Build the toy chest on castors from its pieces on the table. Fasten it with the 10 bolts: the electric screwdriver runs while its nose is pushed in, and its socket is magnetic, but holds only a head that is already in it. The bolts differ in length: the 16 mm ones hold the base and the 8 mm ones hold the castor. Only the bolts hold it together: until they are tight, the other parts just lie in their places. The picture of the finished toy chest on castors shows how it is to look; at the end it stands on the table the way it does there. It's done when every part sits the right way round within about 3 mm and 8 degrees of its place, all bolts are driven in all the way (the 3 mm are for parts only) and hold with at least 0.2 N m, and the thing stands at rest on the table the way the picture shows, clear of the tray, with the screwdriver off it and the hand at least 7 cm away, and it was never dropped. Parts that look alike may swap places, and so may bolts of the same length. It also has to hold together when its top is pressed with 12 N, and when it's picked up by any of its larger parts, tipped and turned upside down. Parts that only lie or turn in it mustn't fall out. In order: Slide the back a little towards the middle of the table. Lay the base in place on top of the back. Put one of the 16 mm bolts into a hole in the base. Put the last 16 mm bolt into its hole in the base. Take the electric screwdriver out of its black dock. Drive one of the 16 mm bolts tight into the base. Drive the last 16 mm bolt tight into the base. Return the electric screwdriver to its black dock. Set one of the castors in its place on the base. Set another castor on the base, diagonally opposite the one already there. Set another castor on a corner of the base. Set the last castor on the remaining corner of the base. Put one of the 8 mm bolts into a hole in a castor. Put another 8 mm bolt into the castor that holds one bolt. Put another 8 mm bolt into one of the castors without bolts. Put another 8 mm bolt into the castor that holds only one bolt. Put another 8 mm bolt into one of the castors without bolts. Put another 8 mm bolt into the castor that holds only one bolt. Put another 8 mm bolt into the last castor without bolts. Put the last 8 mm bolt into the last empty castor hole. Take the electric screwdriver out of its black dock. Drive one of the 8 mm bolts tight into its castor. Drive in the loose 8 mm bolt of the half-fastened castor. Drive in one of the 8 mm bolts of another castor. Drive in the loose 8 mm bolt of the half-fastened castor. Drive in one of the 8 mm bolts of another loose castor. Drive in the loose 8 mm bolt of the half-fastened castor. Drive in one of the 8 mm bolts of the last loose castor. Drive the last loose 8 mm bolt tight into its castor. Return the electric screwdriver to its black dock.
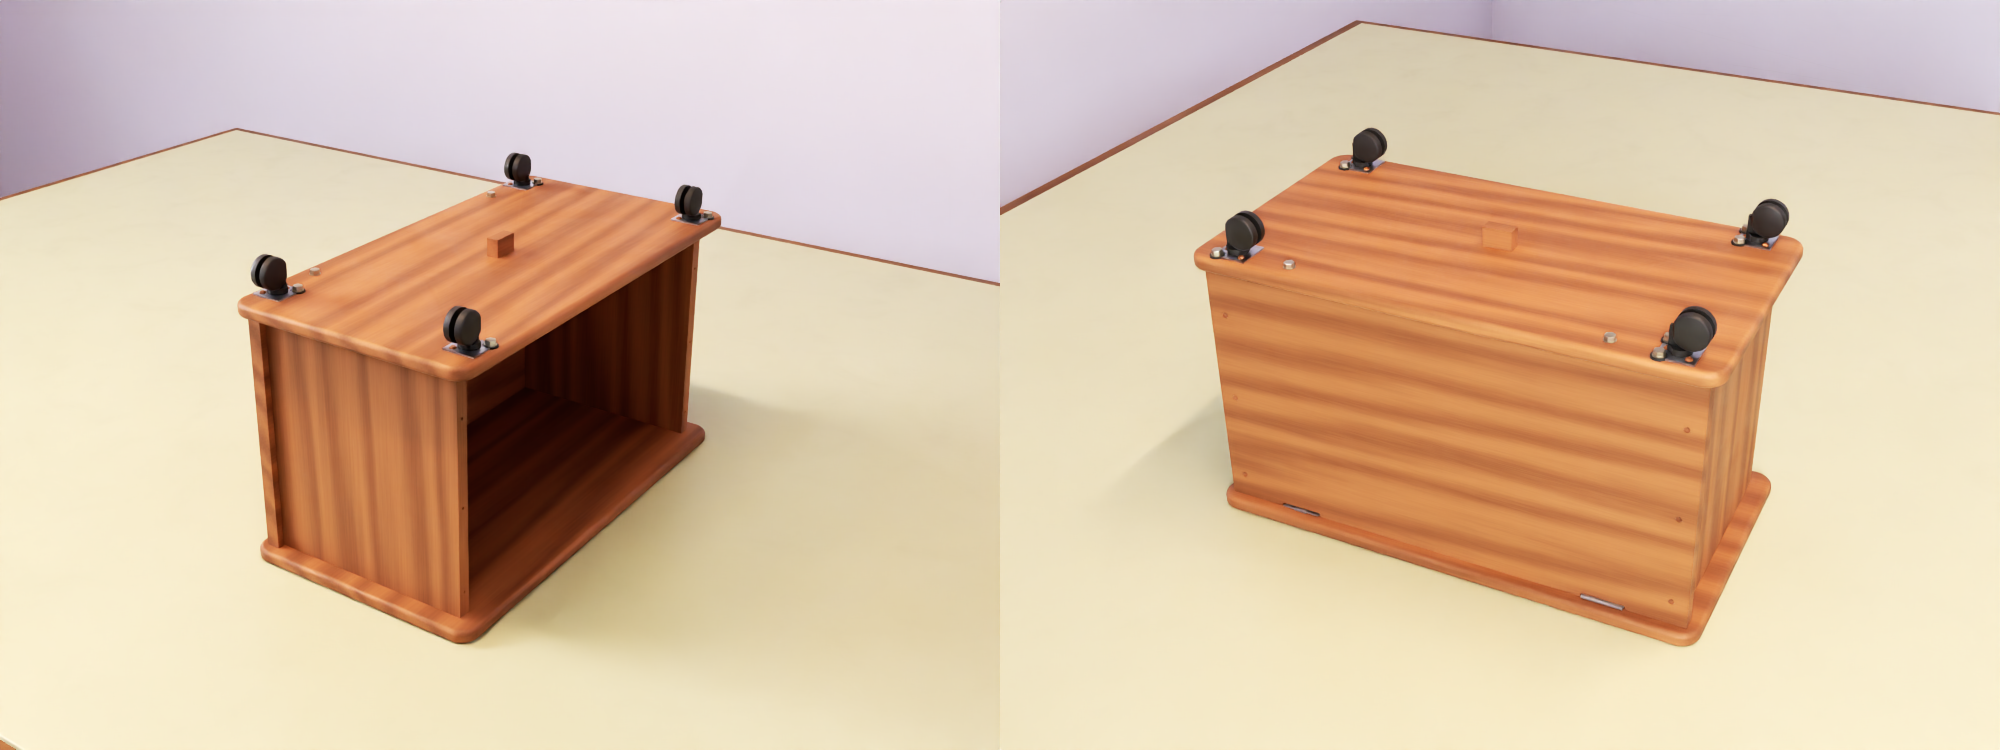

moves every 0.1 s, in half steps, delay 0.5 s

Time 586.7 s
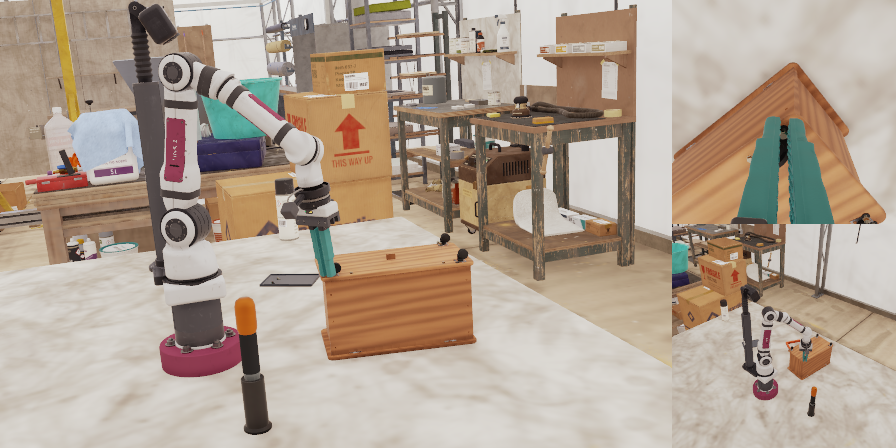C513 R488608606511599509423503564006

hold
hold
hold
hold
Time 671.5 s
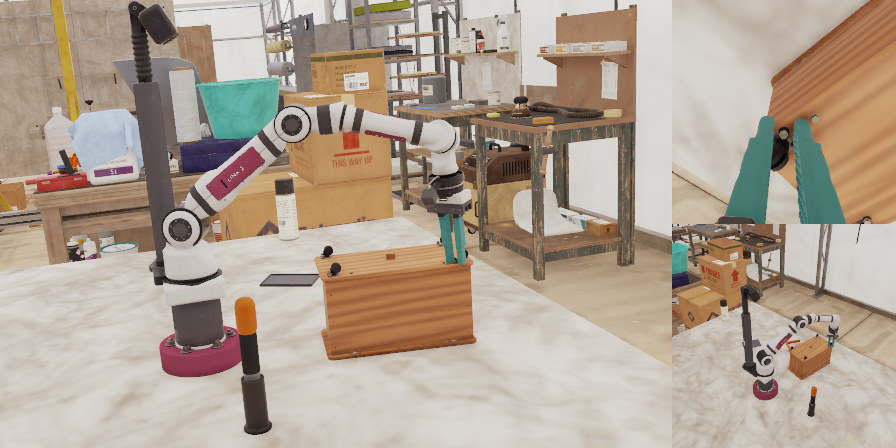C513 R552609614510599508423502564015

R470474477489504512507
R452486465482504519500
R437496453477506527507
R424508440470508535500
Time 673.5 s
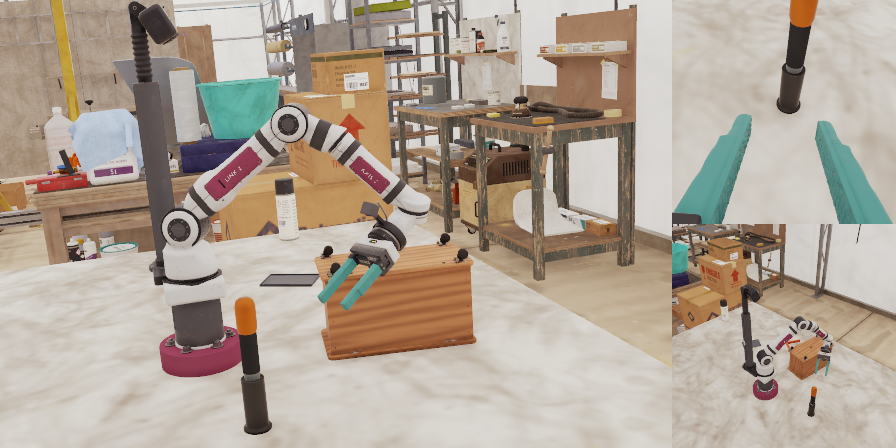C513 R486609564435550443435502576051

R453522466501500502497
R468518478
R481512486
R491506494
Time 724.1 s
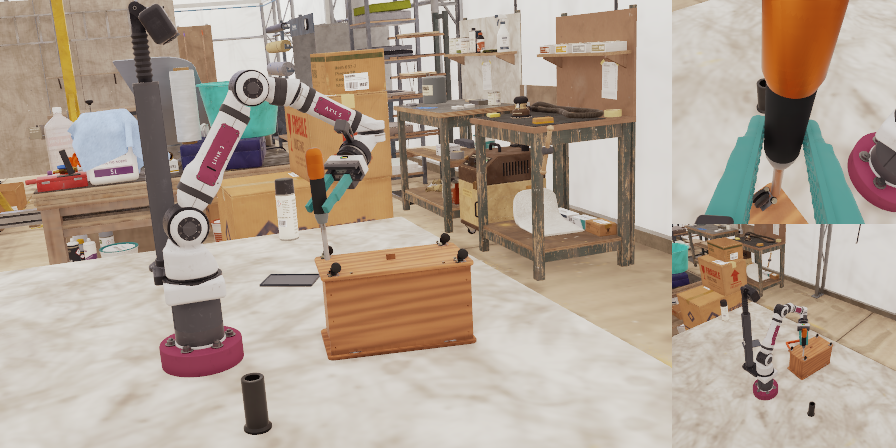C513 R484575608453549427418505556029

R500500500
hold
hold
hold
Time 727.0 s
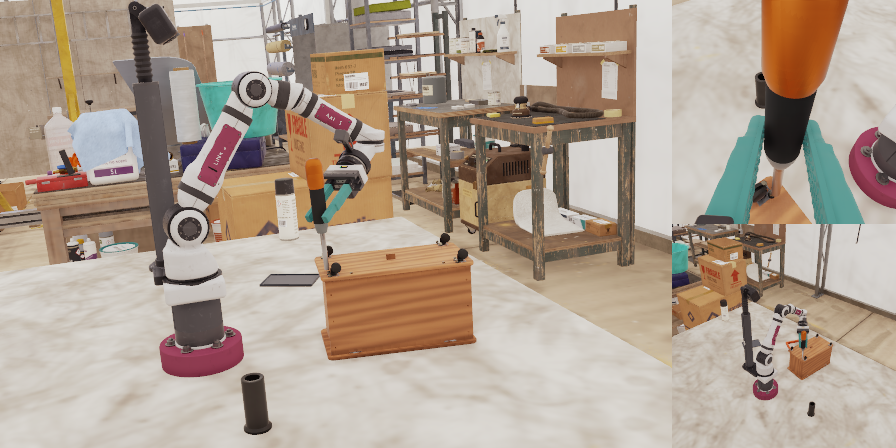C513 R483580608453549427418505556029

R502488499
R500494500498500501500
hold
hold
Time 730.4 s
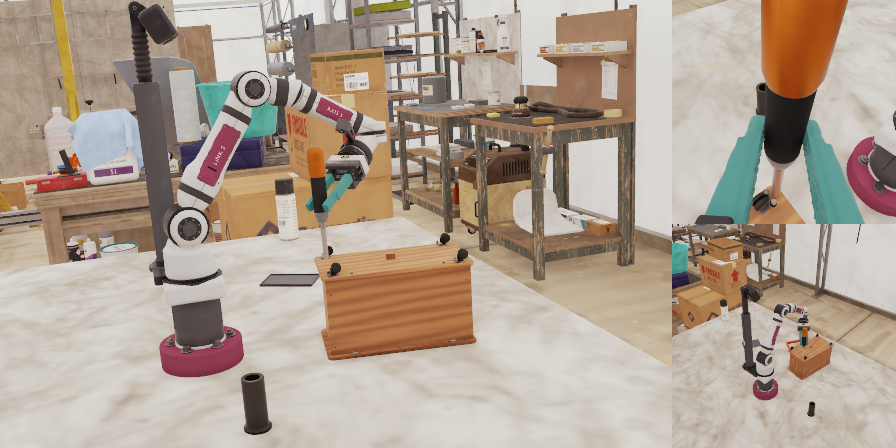C513 R484574607452547426418505556029

R500506500
R500504500
hold
hold
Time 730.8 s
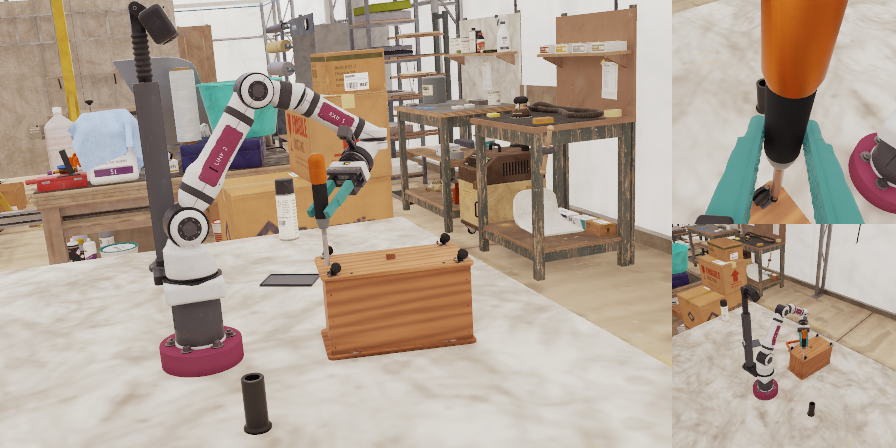C513 R484578608452547426418505556029

hold
hold
hold
hold
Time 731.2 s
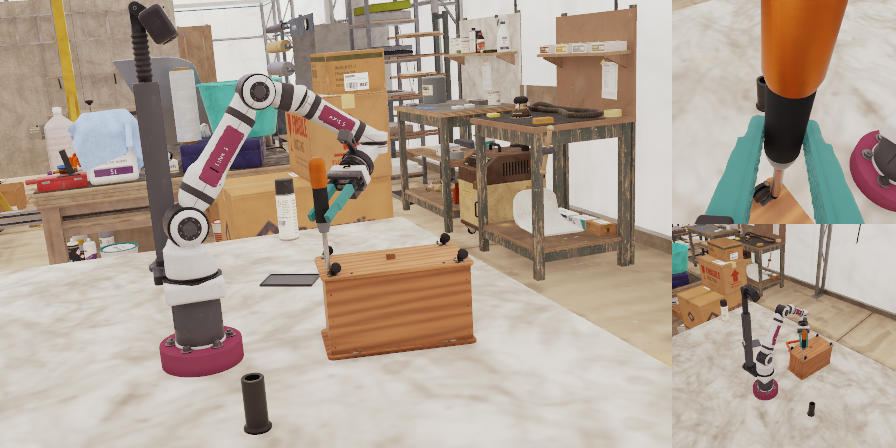C513 R484580608452547426417505556029

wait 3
R500500500
hold
R500502500
R500504500
R500506500
R500504500
R500506500
hold
R502506499
R500504500
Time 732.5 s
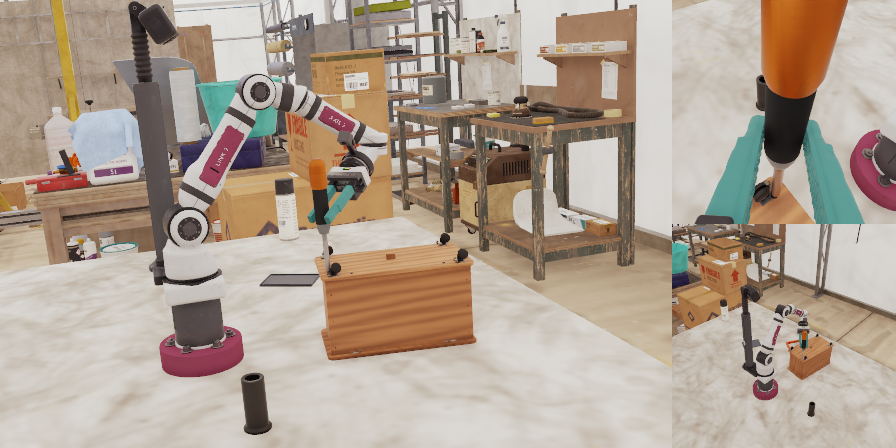C513 R484580608452547426418505556029

R500502500
R500500500
hold
hold
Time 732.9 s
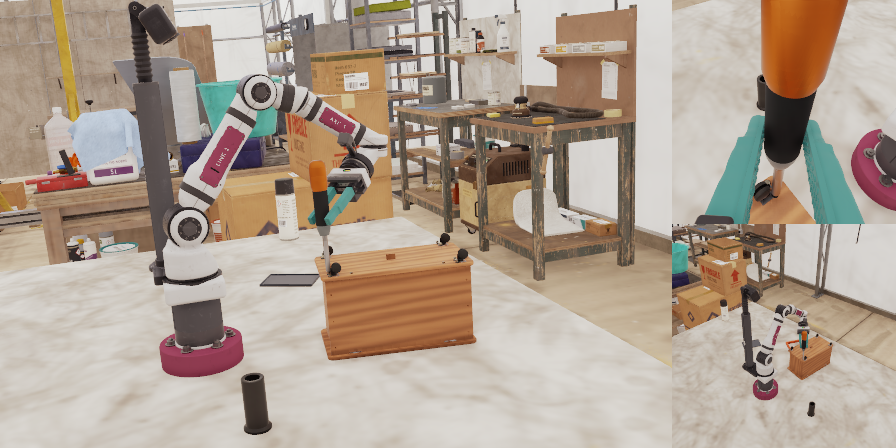C513 R484581608452547425417506556029

hold
hold
hold
hold
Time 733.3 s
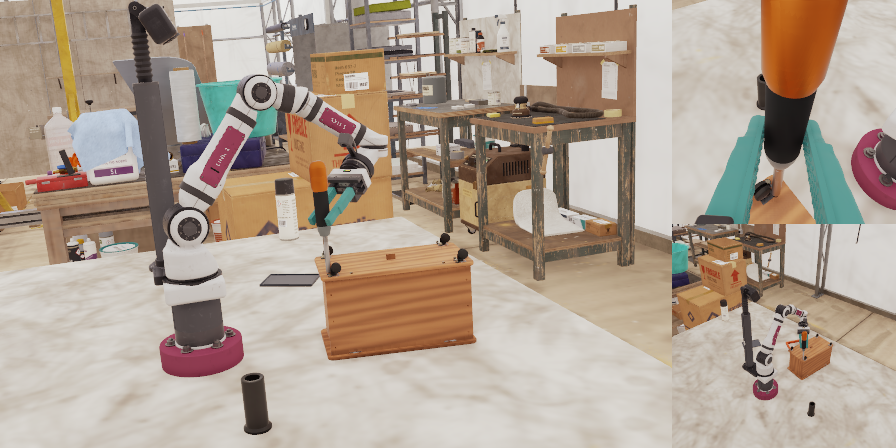C513 R485581608452547426417505556029

hold
R500500500
hold
hold
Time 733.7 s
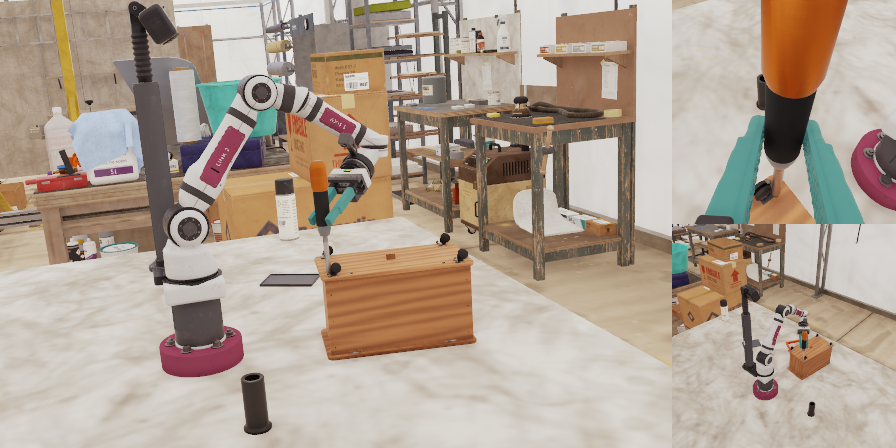C513 R485581608452547426417505556029

hold
hold
hold
hold
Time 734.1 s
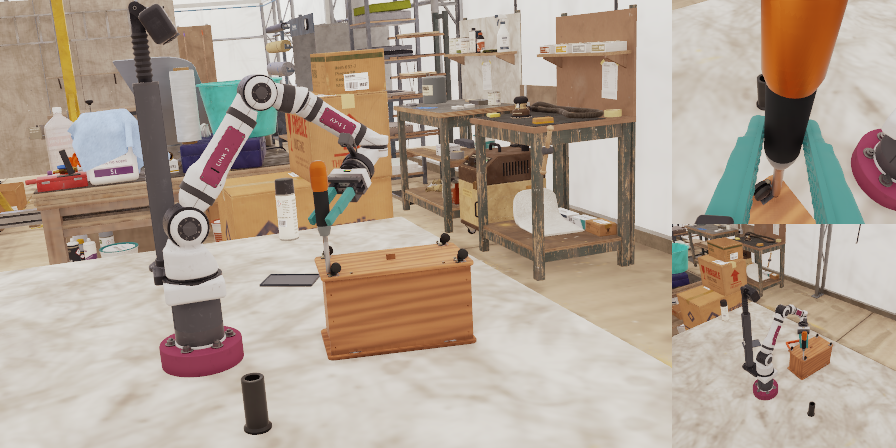C513 R485581608452547426417505556029

hold
hold
hold
R500502500
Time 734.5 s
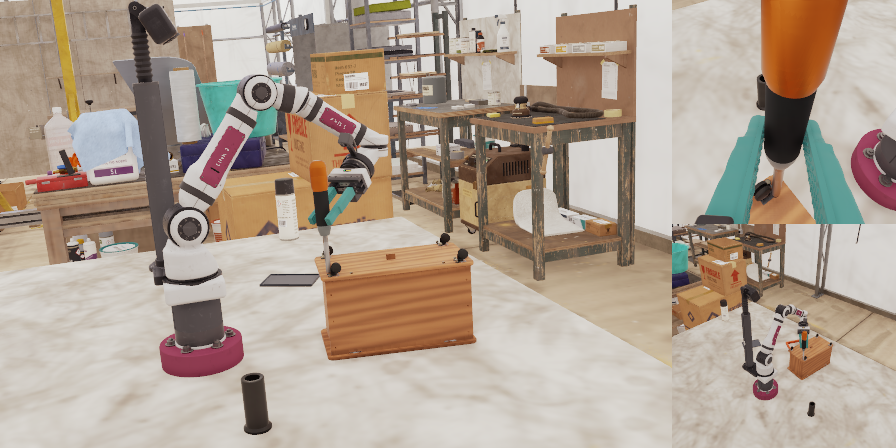C513 R485581608452547426417505556029

R500504500
hold
hold
R500504500
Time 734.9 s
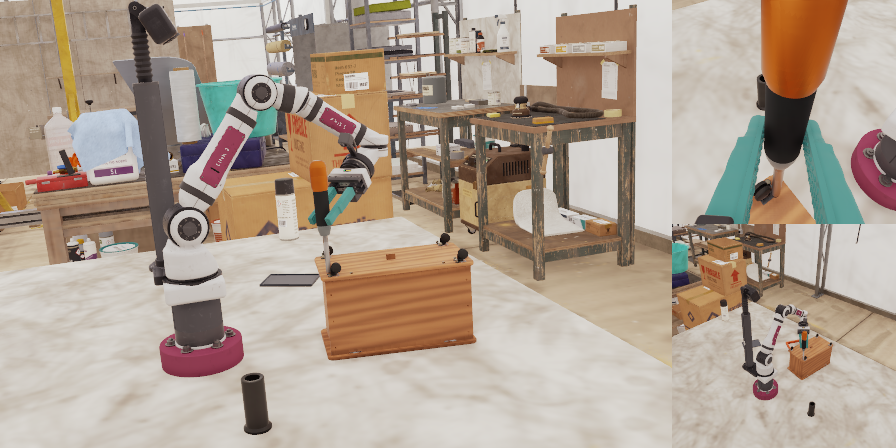C513 R485581608452547426417505556029

hold
hold
hold
hold
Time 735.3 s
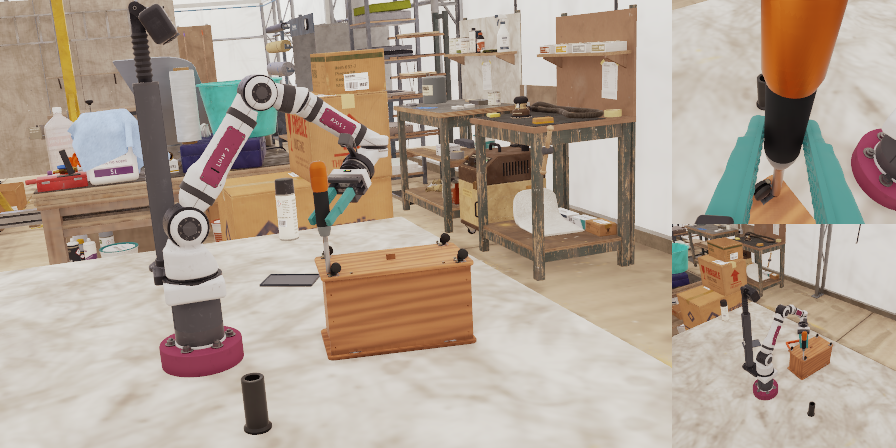C513 R485581608452547426417505556029

R500504500
hold
hold
hold
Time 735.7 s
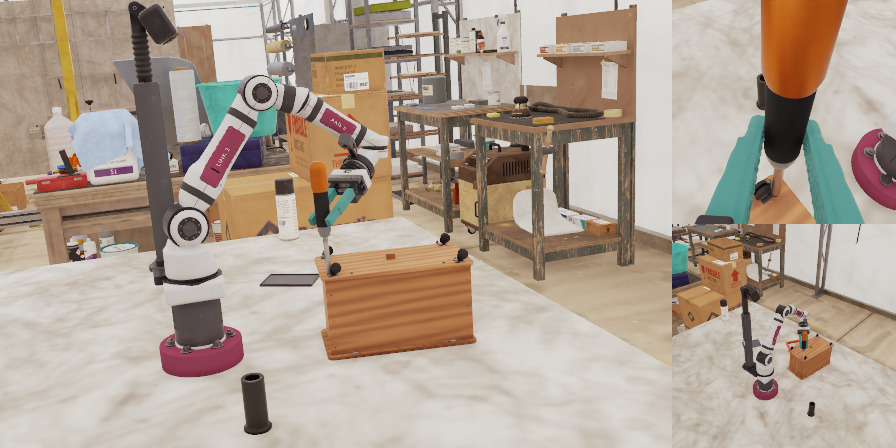C513 R485582608452546426417505556029

R500504500
hold
R500504500
hold
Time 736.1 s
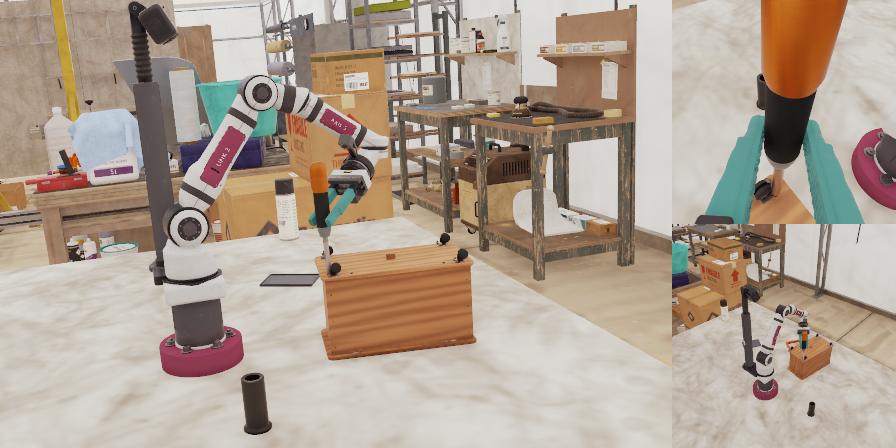C513 R485582608452546426417505556029

R500504500
hold
R500504500
hold
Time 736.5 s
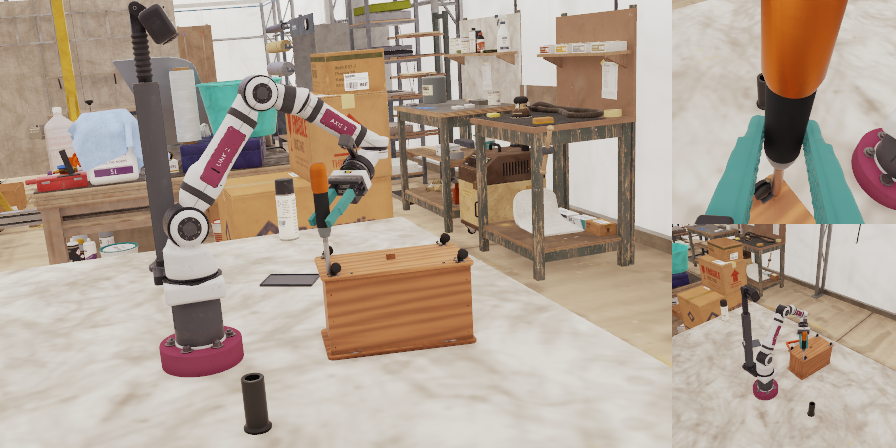C513 R485582608452546426417505556029

R500504500
hold
R500504500
hold
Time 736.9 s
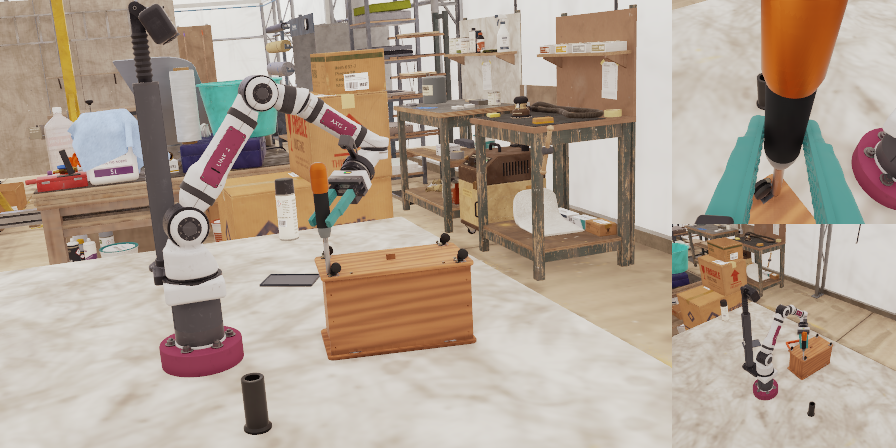C513 R485582608452546426417505556029

R500504500
hold
R500504500
hold
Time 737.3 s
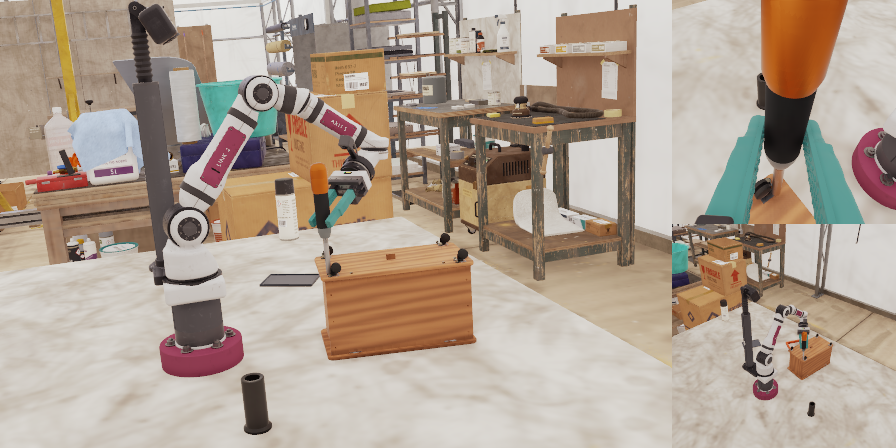C513 R485582608452546425417505556029

hold
R500504500
hold
hold
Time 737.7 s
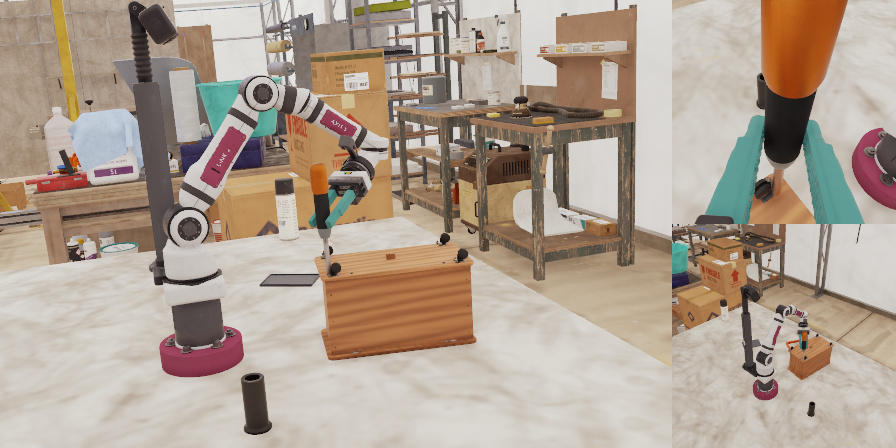C513 R485582608452546425417505556029

hold
hold
hold
hold
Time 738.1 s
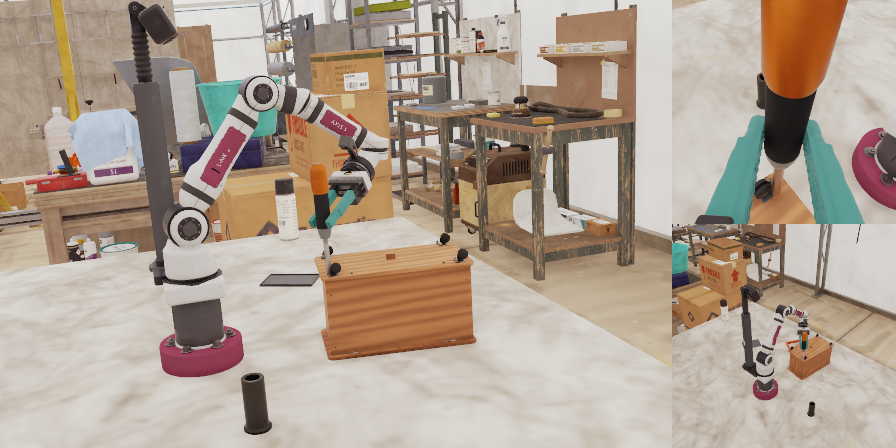C513 R485583608452546425417505556029

hold
hold
hold
hold
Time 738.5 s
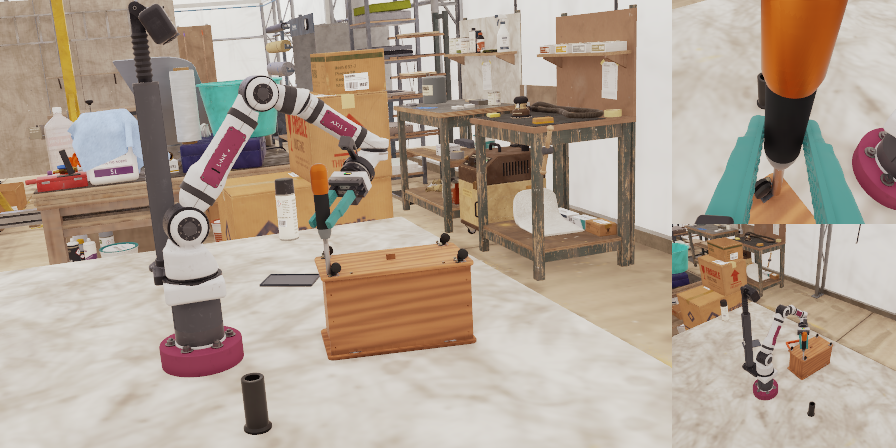C513 R485583608453546425417505555029

hold
hold
hold
hold
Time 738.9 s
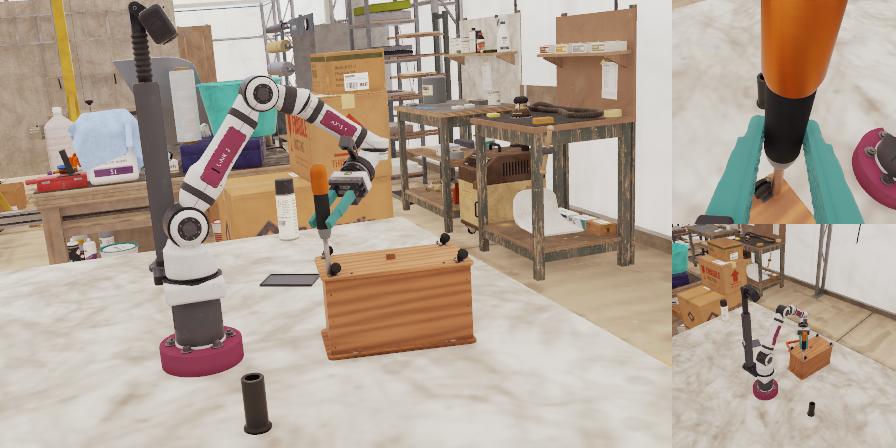C513 R485583608452546425417505556029

hold
hold
hold
hold
